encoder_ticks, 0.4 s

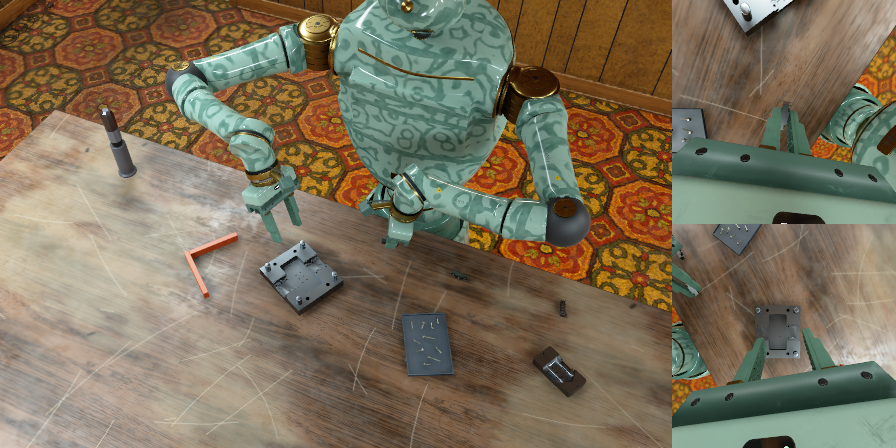R joints 95 49 -77 116 116 -90 16, 495 -136 197, 17 36 -92, 97 -24 8, 51. L joints 97 31 -99 127 105 -85 49, 359 50 91, -4 -20 -98, -95 -29 10, 10. Torso joints 244. Base. Camera 1243 336 1279, -57 -27 -77, -41 91 -2
3133,2609,1171,3368,3367,1023,2228,51,3154,2402,919,3499,3244,1081,2603,10,244,0,0,2048

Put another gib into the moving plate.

3100,2548,1207,3325,3300,1101,2191,51,3075,2434,1043,3314,3328,1253,2541,0,244,0,0,2048
